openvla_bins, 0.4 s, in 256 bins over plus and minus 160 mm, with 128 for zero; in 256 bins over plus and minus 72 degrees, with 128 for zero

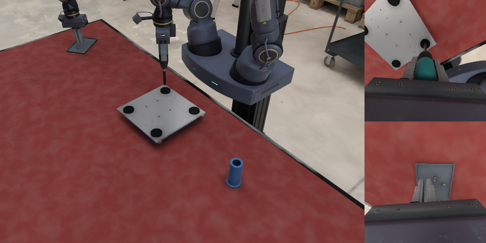R -490 -390 1656, 10 79 61, -98 -2 19, 5. L -67 -246 1265, 0 74 67, -4 -67 74, 35. Base. Camera 872, 0 -74 -67

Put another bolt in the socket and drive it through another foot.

118 129 148 135 129 140 18 130 134 133 128 128 128 3 128 128 128
